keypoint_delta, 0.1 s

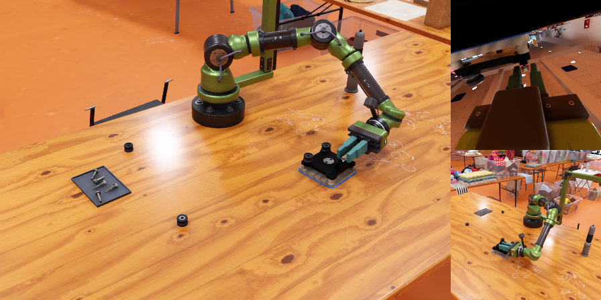R 325 750 1148, -72 15 -68, 68 -5 -73, 19. Camera 815, 1 54 84, 100 -1 0

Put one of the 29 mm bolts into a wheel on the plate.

R500494500
